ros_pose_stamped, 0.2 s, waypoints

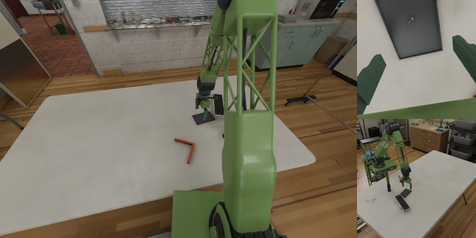R 694 64 72, 1 0 -100, -93 -36 -1, 104. Base. Head 2 48. Camera 19 197 747, 67 2 -74, 3 -100 0
pose: {position: {x: 0.6942, y: 0.0645, z: 0.0718}, orientation: {x: -0.825, y: 0.564, z: -0.002, w: 0.003}}
gripper: {position: 0.1037}
base: {forward: 0.0000, left: 0.0000, turn_left: 0.000}
head: {pan: 0.034, tilt: 0.836}

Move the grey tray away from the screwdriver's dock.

pose: {position: {x: 0.7079, y: 0.0332, z: 0.0348}, orientation: {x: -0.825, y: 0.565, z: -0.003, w: 0.003}}
base: {forward: 0.0000, left: -0.0002, turn_left: 0.000}
